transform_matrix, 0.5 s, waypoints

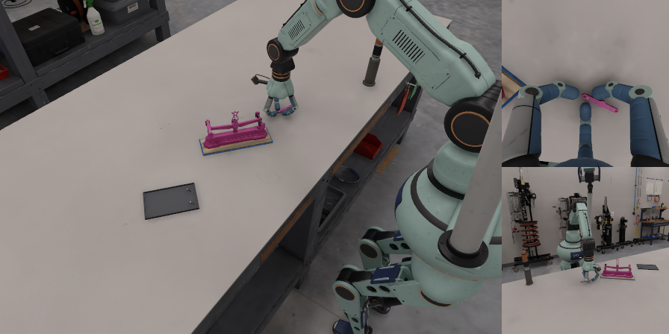R 543 -116 2, 0 0 -100, -27 -96 0, 22, tips 0 -19 132, 17 10 133, -16 10 133. Base. Camera -11 782 836, 41 -55 -73, -80 -60 -1
matrix: 0.964 -0.267 -0.001 0.543 -0.267 -0.964 0.002 -0.116 -0.001 -0.002 -1.000 0.002; gripper: 0.022; thumb: 0.000 -0.019 0.132; index: 0.017 0.010 0.133; middle: -0.016 0.010 0.133
base: 0.000 0.000 0.000

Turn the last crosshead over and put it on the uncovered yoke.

matrix: 0.964 -0.267 0.001 0.543 -0.267 -0.964 0.003 -0.116 0.000 -0.003 -1.000 0.000; gripper: 0.016; thumb: 0.000 -0.017 0.131; index: 0.014 0.008 0.131; middle: -0.013 0.008 0.131
